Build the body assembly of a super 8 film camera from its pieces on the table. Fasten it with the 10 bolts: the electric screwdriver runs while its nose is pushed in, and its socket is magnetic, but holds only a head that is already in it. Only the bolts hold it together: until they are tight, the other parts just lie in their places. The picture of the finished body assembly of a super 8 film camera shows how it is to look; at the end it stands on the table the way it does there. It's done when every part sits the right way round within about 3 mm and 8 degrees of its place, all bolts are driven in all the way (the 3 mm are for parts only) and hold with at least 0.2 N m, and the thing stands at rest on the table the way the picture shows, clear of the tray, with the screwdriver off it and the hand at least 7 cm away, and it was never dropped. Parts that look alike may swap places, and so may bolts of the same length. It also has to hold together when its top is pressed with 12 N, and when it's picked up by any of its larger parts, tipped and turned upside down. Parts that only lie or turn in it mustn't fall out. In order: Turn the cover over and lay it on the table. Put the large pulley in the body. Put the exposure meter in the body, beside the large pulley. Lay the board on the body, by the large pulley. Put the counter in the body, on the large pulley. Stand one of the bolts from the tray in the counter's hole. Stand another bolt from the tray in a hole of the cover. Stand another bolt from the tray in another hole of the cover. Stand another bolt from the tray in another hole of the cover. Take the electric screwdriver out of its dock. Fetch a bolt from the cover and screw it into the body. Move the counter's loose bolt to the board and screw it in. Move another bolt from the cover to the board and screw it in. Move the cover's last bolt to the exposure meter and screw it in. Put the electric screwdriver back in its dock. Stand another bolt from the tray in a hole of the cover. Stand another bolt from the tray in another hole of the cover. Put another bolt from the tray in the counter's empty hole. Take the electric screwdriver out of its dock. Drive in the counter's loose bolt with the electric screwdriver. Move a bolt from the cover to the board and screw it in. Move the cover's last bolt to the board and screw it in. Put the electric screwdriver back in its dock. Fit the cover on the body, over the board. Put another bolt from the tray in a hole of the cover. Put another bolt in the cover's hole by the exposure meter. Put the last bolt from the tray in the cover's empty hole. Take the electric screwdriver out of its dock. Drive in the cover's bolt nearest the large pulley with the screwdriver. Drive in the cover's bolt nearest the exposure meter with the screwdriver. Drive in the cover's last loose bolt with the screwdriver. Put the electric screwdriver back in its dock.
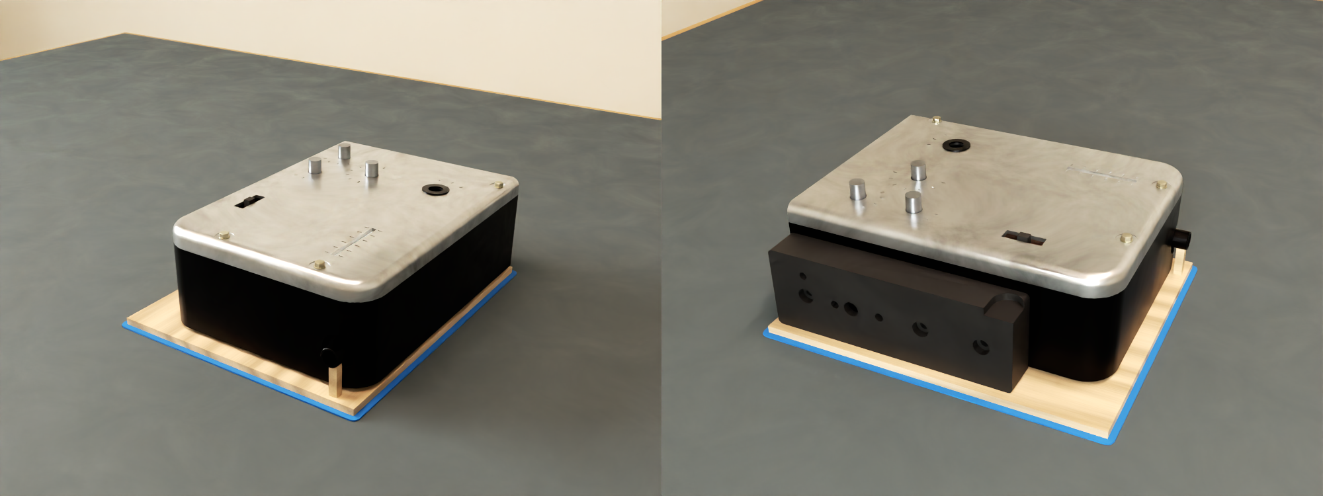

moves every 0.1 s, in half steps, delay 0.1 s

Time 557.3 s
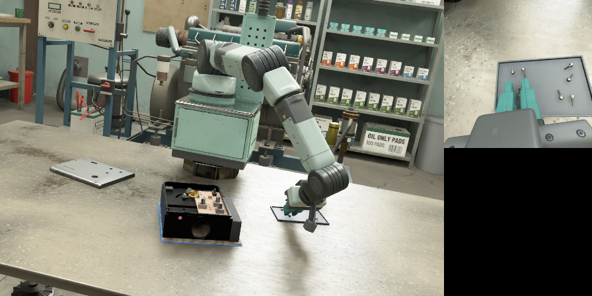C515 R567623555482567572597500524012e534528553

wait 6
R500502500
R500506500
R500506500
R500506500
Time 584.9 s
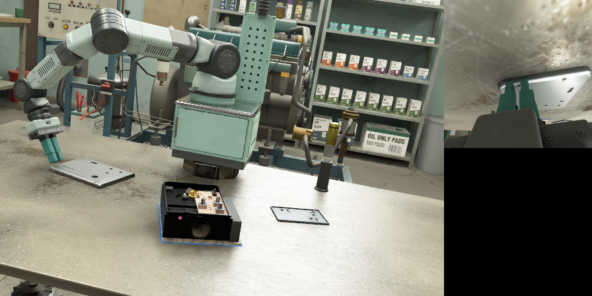C515 R392621595547585474548500588010e425519594

R510446482499492502500e523458477
R518440466501486503503
R528438449501480503500
R534436438501478503500
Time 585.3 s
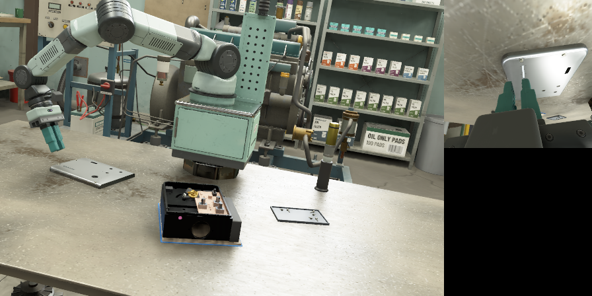C515 R396609588547586479539501592013e432509587

R540436430500476504500
R544440430500474504504
R550440428498472504500
R553442431499472502506e564456462
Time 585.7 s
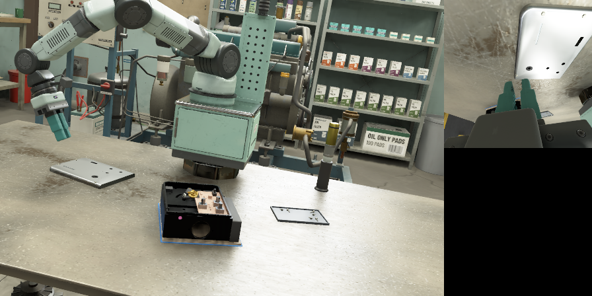C515 R407594571547588489518503598019e444497579

R556444432498472504500
R558446438498472504500
R561442437498472504500
R564442440500472504505
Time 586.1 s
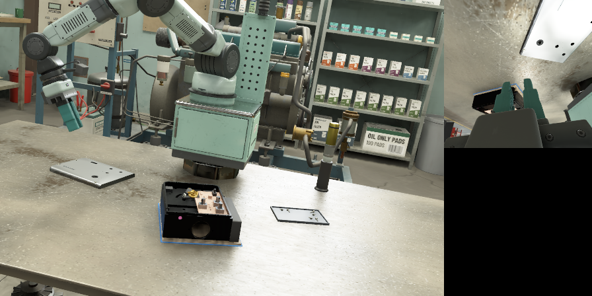C515 R418583559546589497500504600019e459488573

R565446443498472504500
R568450446498472504500e568466487
R574452448498472504500
R577454450498470504504
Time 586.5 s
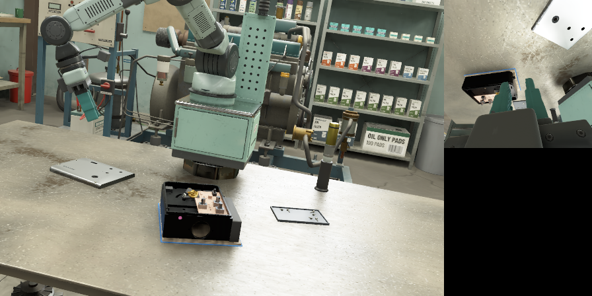C515 R433572547543590505478504598024e474479571

R581460451498468504500
R586472456497468503503
R589484459497468503500
R592492462497468503503
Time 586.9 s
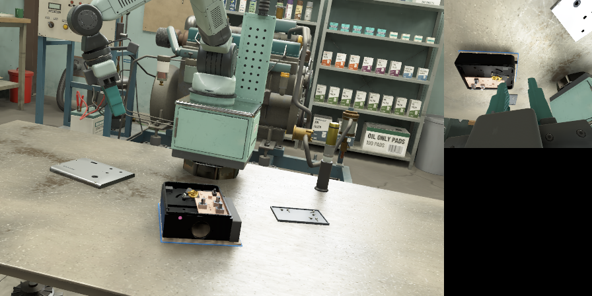C515 R451566538538592513455505589031e488473571

R593496465496468505500e565488499
R597500469496466505500
R600500473497464503500
R601500477497464503505
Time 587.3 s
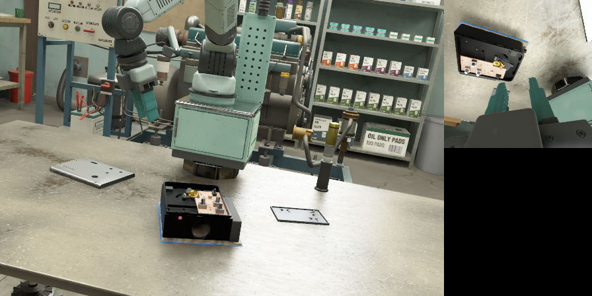C515 R472565531531593519434506575034e501470572

R598500483496466505500
R601500486494466504503
R603498491495466502500
R603500497495466502503e557490519
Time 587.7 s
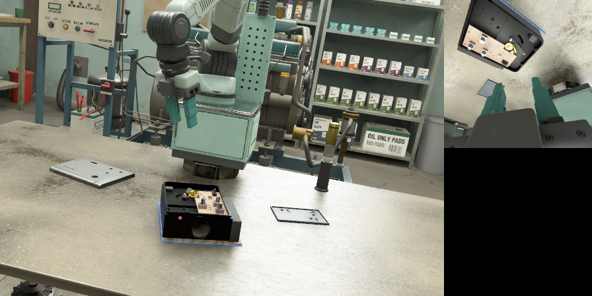C515 R494565528522595523417506555042e513467576

R604504500495466502500
R605506507495464502500
R606502512495464502500
R602498516495466502505
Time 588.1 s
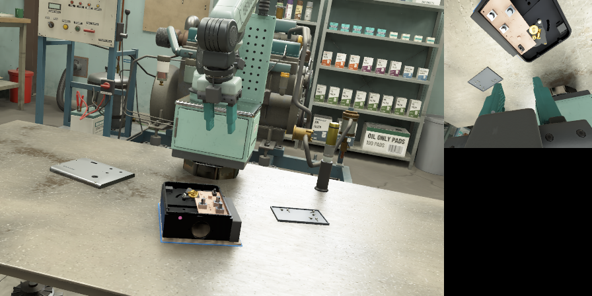C515 R519566530513596524404506528050e525464581

R597500523496466500500
R599502528494464500503
R595500533494464500500
R596498540496464500500e541488541
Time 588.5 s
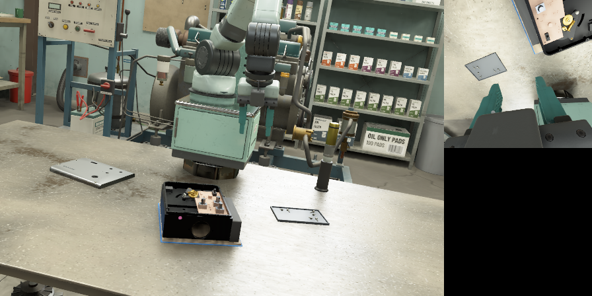C515 R538566536508597523400507505053e532461589

R593496543495464502500
R588498548494466500504
R587500551494464500500
R572500545496470500500
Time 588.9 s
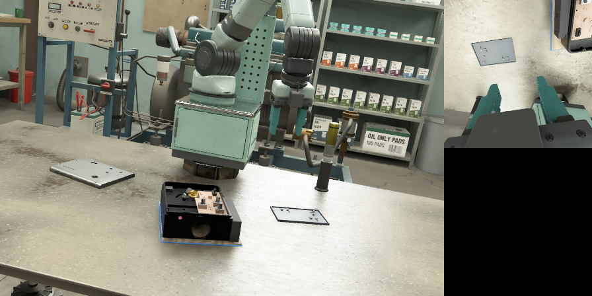C515 R557566546501598519403506478057e540459598

R538502524498486499500e491492505
Re468494484
Re463494480
Re465496481
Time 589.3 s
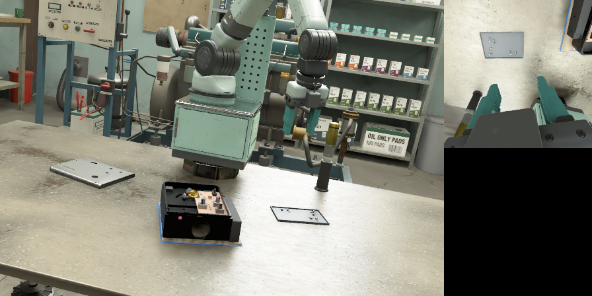C515 R562566549500598519404506472057e536458597

Re465498481
Re466498482
R504500502500498500504e470500483
R530500526498486499500
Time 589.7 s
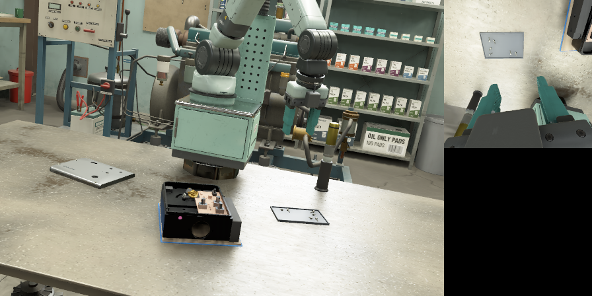C515 R562566549500598519404506471057e529457593

R561502551496472498500
R574506568494464500497
R570508570494462500500
R568508576494462498500
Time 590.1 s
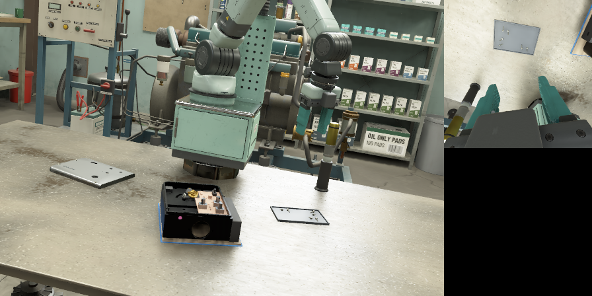C515 R578567564496599514416504446058e534456598

R569510579495462496500
R562510580494464498500
R558508585494464498500
R554504590495462496500
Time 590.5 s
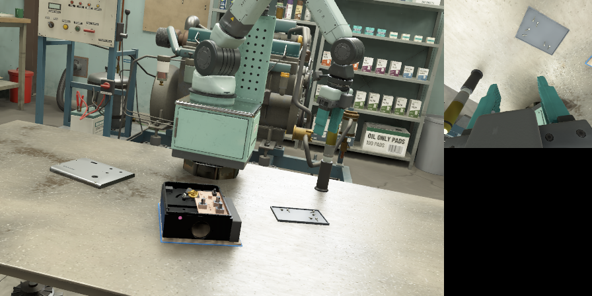C515 R590569580495599509432503427058e540456605

R547500589495462496500
R544498596495462496500
R536498600495462496500
R530496599496462494500
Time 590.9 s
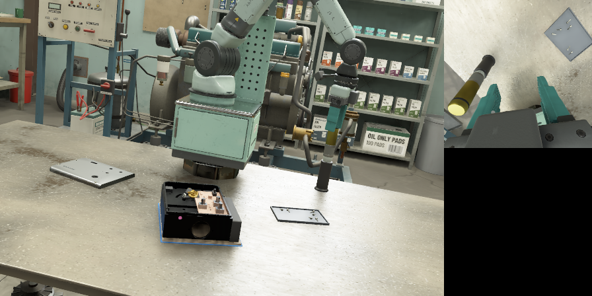C515 R599569600496600504455502411058e544454613

R526492600498464495500
R522490587497468497500e503494523
R518490577497472497500e501498509
R513492553499480497500
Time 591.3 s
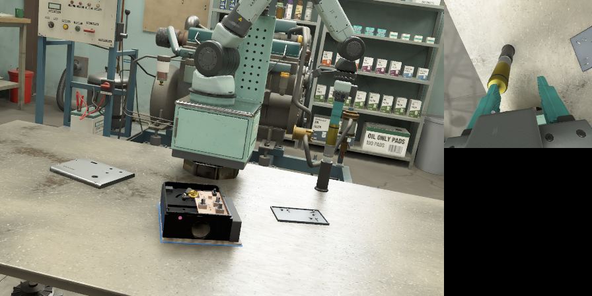C515 R603567619499600501479500402058e544453618

R508494534499486497500e501500498
R504496517
R502498505500498500500
hold
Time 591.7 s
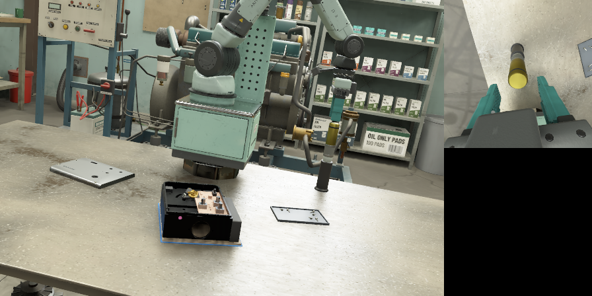C515 R605566624500600500485500401058e544453618

R500500500
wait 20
R500502500
R500506500
R500512500500500500503
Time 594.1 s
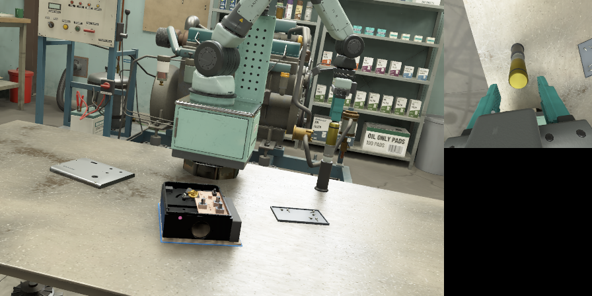C515 R605566624500600500485500401058e545453618

R503524499
R503536499500500500495
R503548499
R503556497500500500488
